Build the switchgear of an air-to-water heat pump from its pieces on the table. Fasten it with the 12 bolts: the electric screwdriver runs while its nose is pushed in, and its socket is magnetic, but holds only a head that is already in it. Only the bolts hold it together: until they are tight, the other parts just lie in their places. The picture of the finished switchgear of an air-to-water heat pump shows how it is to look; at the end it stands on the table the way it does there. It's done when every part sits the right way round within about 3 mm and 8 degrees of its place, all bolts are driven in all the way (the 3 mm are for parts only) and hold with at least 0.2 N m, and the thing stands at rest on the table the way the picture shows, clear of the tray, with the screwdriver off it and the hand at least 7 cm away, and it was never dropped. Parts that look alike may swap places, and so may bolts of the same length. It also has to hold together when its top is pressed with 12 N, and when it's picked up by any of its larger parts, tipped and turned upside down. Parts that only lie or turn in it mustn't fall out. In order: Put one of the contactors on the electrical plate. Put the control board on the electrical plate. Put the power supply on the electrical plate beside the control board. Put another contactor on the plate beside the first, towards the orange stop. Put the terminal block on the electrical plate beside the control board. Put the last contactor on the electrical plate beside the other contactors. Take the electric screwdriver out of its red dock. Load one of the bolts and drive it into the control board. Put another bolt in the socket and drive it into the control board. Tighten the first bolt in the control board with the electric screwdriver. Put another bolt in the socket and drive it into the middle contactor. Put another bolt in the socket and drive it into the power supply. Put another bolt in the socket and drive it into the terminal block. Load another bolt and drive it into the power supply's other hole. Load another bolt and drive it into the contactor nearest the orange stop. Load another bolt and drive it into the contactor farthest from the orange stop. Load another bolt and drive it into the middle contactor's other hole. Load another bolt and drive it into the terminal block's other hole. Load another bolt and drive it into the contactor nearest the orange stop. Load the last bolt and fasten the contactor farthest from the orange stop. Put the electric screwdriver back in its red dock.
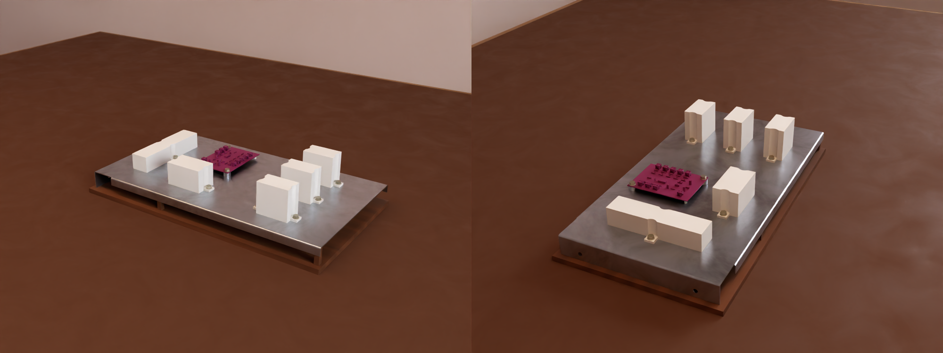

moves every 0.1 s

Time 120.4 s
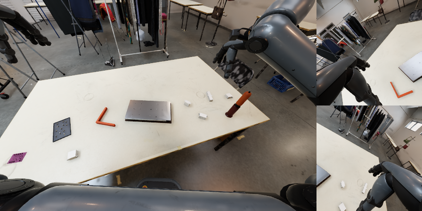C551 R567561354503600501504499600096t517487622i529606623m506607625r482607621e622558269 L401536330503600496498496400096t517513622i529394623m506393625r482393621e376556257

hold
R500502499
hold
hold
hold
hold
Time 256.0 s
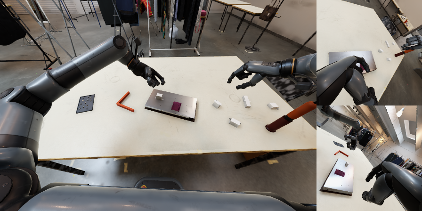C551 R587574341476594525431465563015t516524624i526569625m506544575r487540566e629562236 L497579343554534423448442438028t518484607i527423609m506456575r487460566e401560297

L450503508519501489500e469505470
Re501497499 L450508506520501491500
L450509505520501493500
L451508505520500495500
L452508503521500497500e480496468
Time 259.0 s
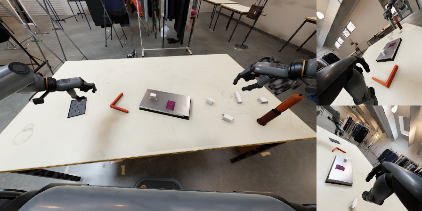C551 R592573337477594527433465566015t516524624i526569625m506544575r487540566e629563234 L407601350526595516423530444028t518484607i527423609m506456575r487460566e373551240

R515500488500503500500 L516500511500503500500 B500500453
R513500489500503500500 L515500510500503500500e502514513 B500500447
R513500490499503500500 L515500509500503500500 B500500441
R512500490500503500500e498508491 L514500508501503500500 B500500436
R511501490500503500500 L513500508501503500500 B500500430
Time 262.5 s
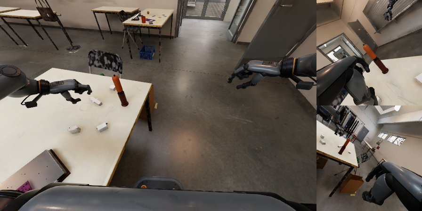C551 R587573341476594525431465563015t516524624i526569625m506544575r487540566e629560232 L402601346526595517426531440028t517484607i527423609m506456575r487460566e373552234

L500499502 B564500499
B560500499
B554500499
B546500499
B537500500
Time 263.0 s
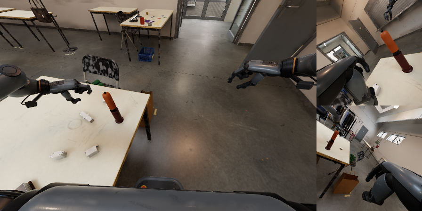C551 R587573341476594525431465563015t516524624i526569625m506544575r487540566e629560233 L402601345526595517426531440028t517484607i527423609m506456575r487460566e373551235

L499499497 B525500500
B513500500
R499498497 B504500502
R497498499501499500500 L497498495501499500500 B500500507
R493499504500498500500 L493499494501498500500 B499500516
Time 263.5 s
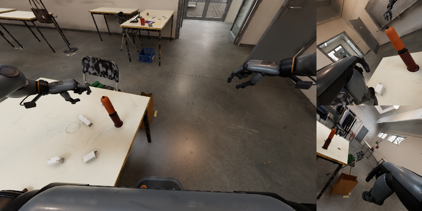C551 R586573342476594525430465562015t516524624i526569625m506544575r487540566e629560236 L400601345526595518426531440028t518484607i527423609m506456575r487460566e373551238

R487500509500497500500 L488500492500497500500 B499500525
R483500511500497500500 L484501489500497500500 B500500532
R484499509500497500500 L484501487500497500500 B500500538
R486499508500497500500 L487500488500497500500 B500500544
R487500508500497500500 L488499489500497500500 B500500550
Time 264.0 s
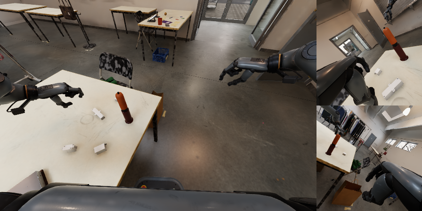C551 R579573347474594523427465558015t516524624i526569625m506544575r487540566e630559241 L393601338524595519430531436028t518484607i527423609m506456575r487460566e374554232

R487500508501497500500e497507513 L488500490500497500500 B500500555
R487500507501497500500 L489501491499497500500 B500500561
R487500506500498500500e497508513 L489500490499497500500 B500500566
R488500506500498500500 L489500490500498500500 B500500571
R489499506500498500500 L491500491500498500500 B500500575
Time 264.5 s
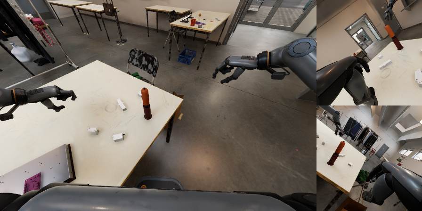C551 R572573350473594522424465555015t516524624i526569625m506544575r487540566e628562247 L387601333523595520433531432028t517484607i527423609m506456575r487460566e375557226

R490499505500498500500e496506511 L492499492500498500500 B500500579
R491500504500498500500 L493500492500498500500 B500500582
R493500504 L494500493 B500500583
R495500502501499500500e497505505 L496500495500499500500 B500500584
R496499501 L497500497e501504497 B500500585
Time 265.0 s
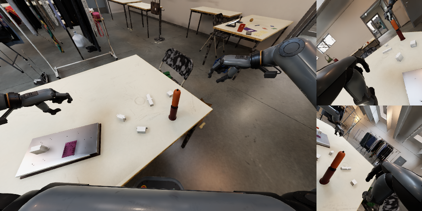C551 R568574352472594522422465552015t516524624i526569625m506544575r487540566e627566251 L384602329523595521435531430028t517484607i527423609m506456575r487460566e376559223

R498499501 L498500498 B500500586
B500500585
B500500584
R502501498 L501500501 B500500581
R504500497 L504500503 B500500577
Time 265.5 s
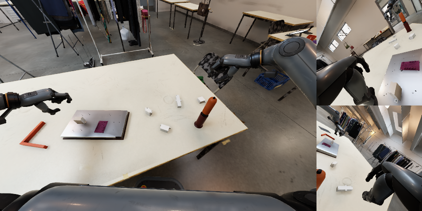C551 R568573352473594522422465552015t516524624i526569625m506544575r487540566e627566252 L384601330523595521436531430028t518484607i527423609m506456575r487460566e376559222

R506500497500501500500 L505499505500501500500 B500500574
R507500497500502500500 L506499506 B500500571
R507500496 L506500506500502500500 B500500567
R508500495500502500500 L507500506 B500500561
R511500494500502500500 L509500508500502500500 B500500555
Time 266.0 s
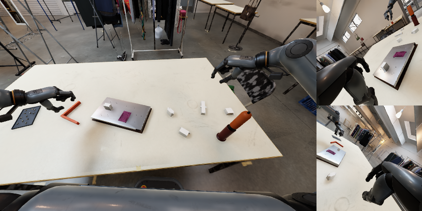C551 R572573350473594523424465555015t516524624i526569625m506544575r487540566e627566250 L387601333524595520434531432028t518484607i527423609m506456575r487460566e375558224

R513500493500502500500e504494488 L511499509500503501500 B500500548
R514500493500503500500 L512499511500503501500e498493512 B500500542
R514500493500503500500 L512500511500503500500 B500500536
R513500492500503500500 L512500510501503500500 B500500529
R513501491500503500500e503497486 L513500510501503500500e498494512 B500500522
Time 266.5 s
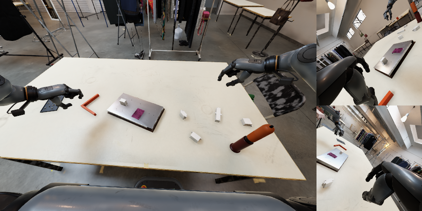C551 R579574346474594524427465559015t516524624i526569625m506544575r487540566e629564244 L394602339524595519430531436028t518484607i527423609m506456575r487460566e374557229

R515499491500503500500 L514499512500503500500 B500500514
R516500490499503500500e502496485 L515499512500503500500 B500500507
R515500491499503500500 L515499512500503500500
R512500492500503500500e501498487 L513500509500503500500
R508500494 L508500506
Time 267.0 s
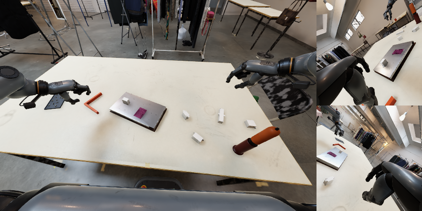C551 R586573342476594525430465563015t516524624i526569625m506544575r487540566e629561237 L401601345525595517426530440028t518484607i527423609m506456575r487460566e373552236

R505500497e501495495 L504500503e500494504
R502499499
hold
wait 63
Lt500500501i500500501
Lt499503506i500495508
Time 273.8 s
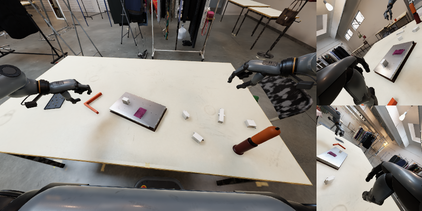C551 R587573341476594525430465563015t516524624i526569625m506544575r487540566e630560236 L401601345525595517426531440029t517484608i527423610m506456575r487460566e373551237

Lt499511513i501485514
Lt500522514i502477513
Lt500524507i501482506
hold
Li500496499
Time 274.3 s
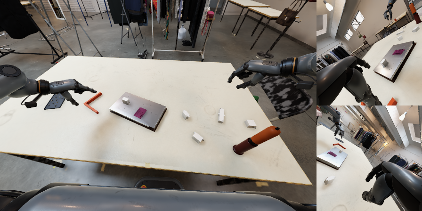C551 R587573341476594525430465563015t516524624i526569625m506544575r487540566e630560236 L401601345525595517426531440068t517511622i529398625m506456575r487460566e373551237

Lt500503499
hold
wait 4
L502499500t500487502i499505501
L507496499500502500500t500482502i499510501
L514491497501504501500t500483501i499511500
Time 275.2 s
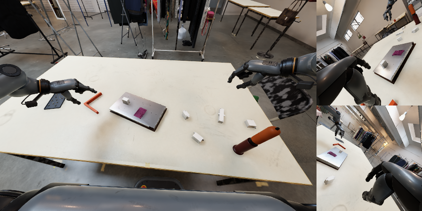C551 R587573341476594525430465563015t516524624i526569625m506544575r487540566e630560236 L403600345526595517425531441053t516499623i528404625m506456575r487460566e373550237

L522486497502506502500t500488500i499512500
L530481497502507502500i499512500e500490503
Re500500500 L536475498503509502500t501492500i500506500
L540472498503510502500t501481498i499516499m500500498r500500498e502484510
L543471496503511502500t502472496i498525497m500500497r500500497
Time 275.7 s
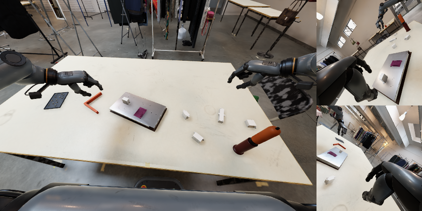C551 R587572341476594525430465563015t516524624i526569625m506544575r487540566e630560236 L421587345524595518415530456023t517479623i526424625m506456573r487460565e374545240

L545470495503511502500t500506500i500499500m500500501r500500501
L545474493503511502500t499516502e502489514
L545477493504511502500e501499516
L546478492504511502500
L547481490503512502500
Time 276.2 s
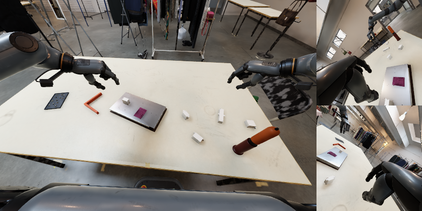C551 R587573341476594525430465563015t516524624i526569625m506544575r487540566e630560236 L446574342523595519407527476036t517489624i527418625m506456575r487460567e375540248

L548484489503512503500
L550488489504512503500
L550491488504512502500
L549495486504512502500
L549499483504512502500
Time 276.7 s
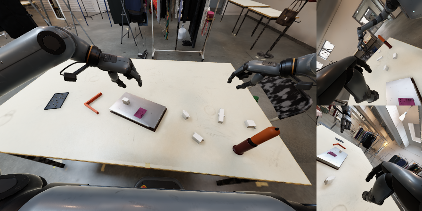C551 R587573341476594525430465563015t516524624i526569625m506544575r487540566e630560236 L473569335522596520402522500037t516490624i527418625m506456575r487460567e378549265

L549503481504512502500
L548506481504512502500
L548511481504512502500e521511535
L547516481504512502500
L546518481503511502500
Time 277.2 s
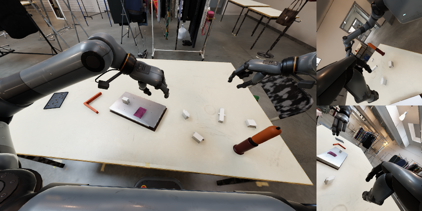C551 R587572341476594525430465563015t516524624i526569625m506544575r487540566e629560236 L500574326521595521404516523037t516490624i527418625m506456575r487460567e389555285

L544518480503511502500
L543520480503511502500
L542523481503510502500
L540525482503510501500
L537526481503510501500
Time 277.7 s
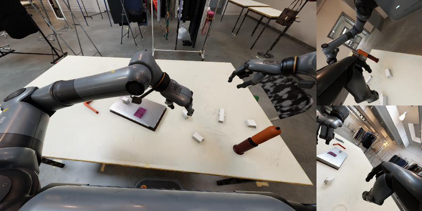C551 R587572341476594525430465563015t516524624i526569625m506544575r487540566e629560236 L523586316521595522410510543037t516490624i527418625m506456575r487460567e406562300

L535526480503509501500
L535525480504509502500
L536526480503509502500
L536527480503509501500
L530530483502507501500
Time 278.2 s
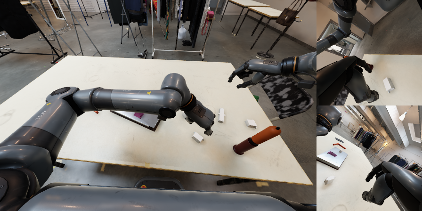C551 R587572341476594525430465563015t516524624i526569625m506544575r487540566e629560236 L543600305521595524419504558037t517490624i527418625m506456575r487460567e425568308

L518532490501504500500
L507528497
L500520500500500499500e499507497
L498512501
hold
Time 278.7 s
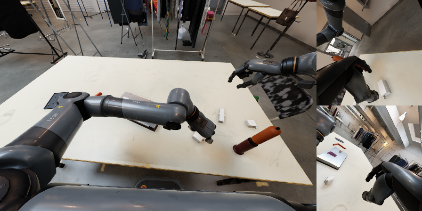C551 R587572341476594525430465563015t516524624i526569625m506544575r487540566e630560236 L547611304522595524420503560037t517490624i527418625m506456575r487460567e430573308

L500501501500500500500
hold
hold
hold
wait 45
L499502500501500498500
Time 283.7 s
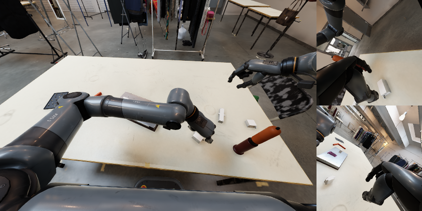C551 R587572341476594525430465563015t516524624i526569625m506544575r487540566e629560236 L547611304522595524420503560037t516490624i527418625m506456575r487460567e430573308

L499505501504500496500
L499510501507500492500
L498514499511499487500
L497516498514499484500
L497517499515499483500
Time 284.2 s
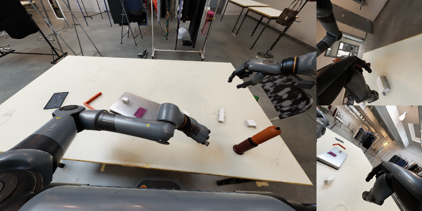C551 R587572341476594525430465563015t516524624i526569625m506544575r487540566e630560236 L546617304540582541421509560037t517490624i527418625m506456575r487460567e422583301

L498518500515499483500
L499520500516499483500
L500520501513500486500
L502520502508500491500
L504517504504500496500
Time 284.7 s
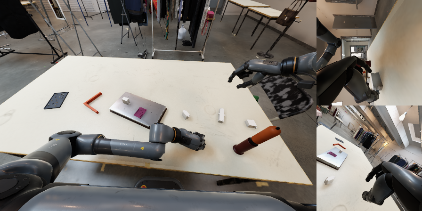C551 R587572341476594525430465563015t516524624i526569625m506544575r487540566e630560236 L547626306557560556423515562037t517490624i527418625m506456575r487460567e415599284

L505512503
L503507502t500494500i499505500
hold
Lt500495500i499505500
Lt500496500i499505500
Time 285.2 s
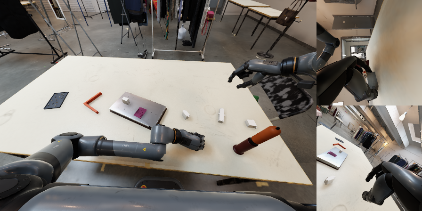C551 R587572341476594525430465563015t516524624i526569625m506544575r487540566e630560236 L548629306557560556423514562028t517484624i526424625m506456575r487460567e416601283

Li499505500
Lt500496500i499505500
L500500500t500496500i500499500
Lt501497499i500503499
Lt501493498i499508498m500500498r500500498
Lt501489498i499514497m500500497r500500497
L500498500t501488498m500500497r500500497
L500494500t501487498m500500497r500500497
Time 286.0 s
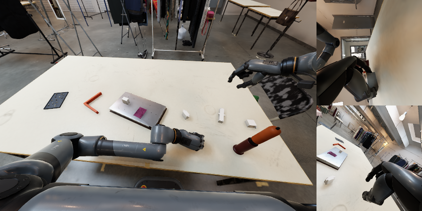C551 R587572341476594525430465563015t516524624i526569625m506544575r487540566e629560236 L548629306557560556423514562023t516481623i526429624m506456572r487460564e416601283

L500490500m500500497r500500497
L499486500t502487498i499512498m500500497r500500497
L499485500m500500497r500500497
L499487500m500500497r500500497
L500492500m500500497
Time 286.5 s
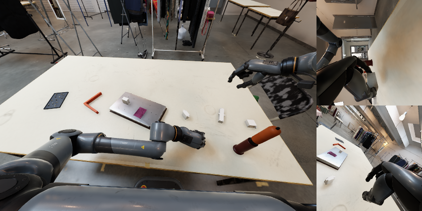C551 R587572341476594525430465563015t516524624i526569625m506544575r487540566e629560236 L548622306557560556423514562022t516480623i526428625m506456567r487459559e416599285

Lm500500497r500499498
Lm500500497
Lm500499498r500499499
Lt503488498r500499499
Li499512497r500499499
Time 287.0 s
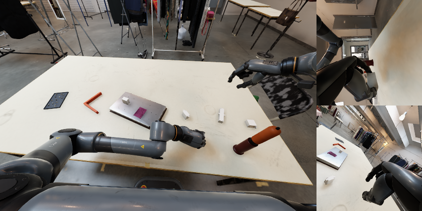C551 R587572341476594525430465563015t516524624i526569625m506544575r487540566e629560236 L548621306557560556423514562023t516480623i526429625m506455563r487458557e416598286

hold
L500499500
Lt502487498
hold
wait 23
L498499501
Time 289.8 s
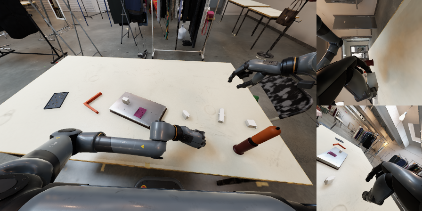C551 R587572341476594525430465563015t516524624i526569625m506544575r487540566e629560236 L548621306557560556423514562023t516481623i526429625m506455563r486457556e416598286

L495495504498499501500
L490490509494498504500
L483484516490498507500
L478477522488498509500e486451527
L474471528485497512500
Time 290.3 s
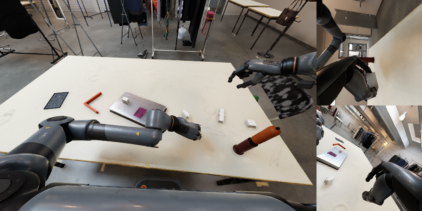C551 R587573341476594525430465563015t516524624i526569625m506544575r487540566e629560236 L541616313550571550420515558023t516481623i526429625m506455563r486457556e411585294

L470468531482496514500
L466470532480495515500e489429517
L464473532480495515500
L463477531479495515500
L464481531478496515500
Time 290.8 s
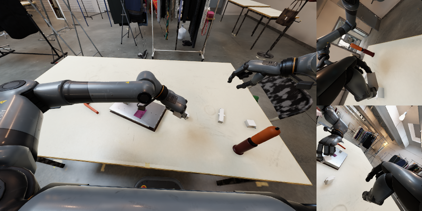C551 R587573341476594525430465563015t516524624i526569625m506544575r487540566e629560236 L521603328524594523412511546022t516480623i526429625m506455563r486457556e406554301

L463487533477496516500
L463493535477495517500
L463498537478495517500
L463503537478495517500
L463510536477495517500
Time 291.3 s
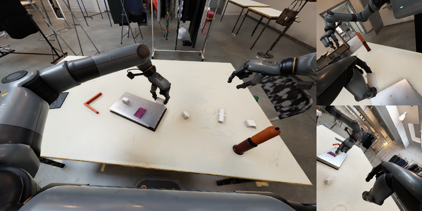C551 R587573341476594525430465563015t516524624i526569625m506544575r487540566e629560236 L500600345495598483406501535022t516480623i526429625m506455563r486457556e413551306

L462515535478496516500e535502516
Re500500500 L462519534480496515500
L466521530482496514500
L477527521487497511500
L487533512492499507500
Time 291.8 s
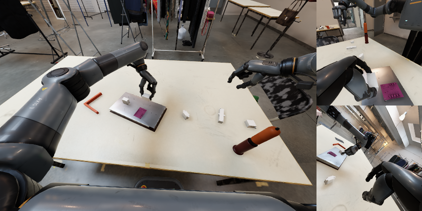C551 R587573341476594525430465563015t516524624i526569625m506544575r487540566e630560236 L481609359476583450405490529022t516480623i526429625m506455563r486457556e434554313

L494531506497500504500
L498526502
L499520501
L500513500t503488498
L500507500
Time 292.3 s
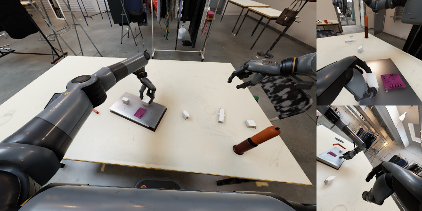C551 R587573341476594525430465563015t516524624i526569625m506544575r487540566e630560236 L480621361473581447405488530022t516480623i526429625m506455563r486457556e444560314

hold
Lt502488498
hold
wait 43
L501502500
L501504501501501500500
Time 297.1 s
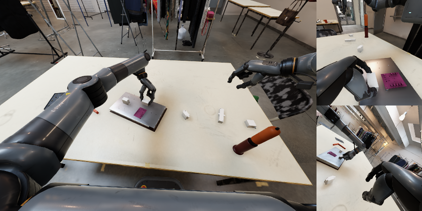C551 R587573341476594525430465563015t516524624i526569625m506544575r487540566e630560236 L480622361473581448405487529022t516480623i526429625m506455563r486457556e444560314

L501505501
L500504500
L499502500
L499501501t501488498
hold
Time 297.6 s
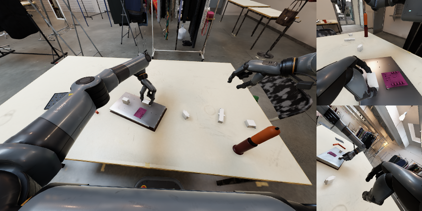C551 R587573341476594525430465563015t516524624i526569625m506544575r487540566e629560236 L480624361472581448406487530022t517480623i526429625m506455563r486457556e446561314

L499501501
L499502500
L500501500
L500501501t501487498i499512497
Li499511497
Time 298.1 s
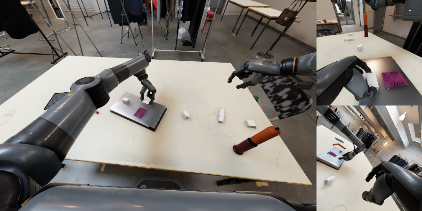C551 R587573341476594525430465563015t516524624i526569625m506544575r487540566e630560236 L480624361472581448406487530018t517477623i525432624m506455563r486457556e446561313

hold
L499501501
hold
Lt500489498
hold
hold
hold
hold
hold
hold
hold
hold
hold
hold
Lt499489498
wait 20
Lt499489498
hold
hold
hold
hold
hold
hold
hold
hold
Li499511498
hold
Lt498489497
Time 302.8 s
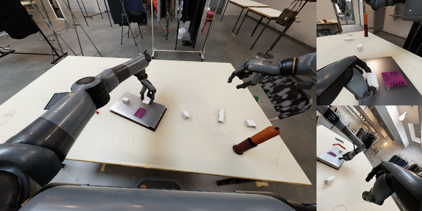C551 R587573341476594525430465563015t516524624i526569625m506544575r487540566e629560236 L480624362472581449406487530018t516477623i526431625m506455563r486457556e446561314

L500501501
hold
Lt499490498
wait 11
Lt499492499i500509498
Lt500497499i500503499
Lt500501500i500499500
Lt500501500i500499500
Lt499502500i500498500
Lt499502500i500498500
